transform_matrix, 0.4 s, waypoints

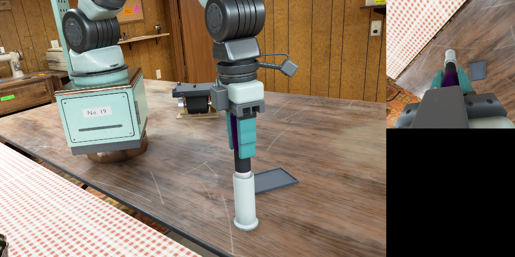R 329 -440 166, 0 0 -100, -23 97 0, 35. Camera 243 -975 408, 0 94 -35, 99 -4 -10
matrix: -0.973 -0.229 0.000 0.329 -0.229 0.973 -0.003 -0.440 0.001 -0.003 -1.000 0.166; gripper: 0.035

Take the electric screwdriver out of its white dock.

matrix: -0.973 -0.230 -0.001 0.330 -0.230 0.973 -0.001 -0.439 0.001 -0.001 -1.000 0.192; gripper: 0.000
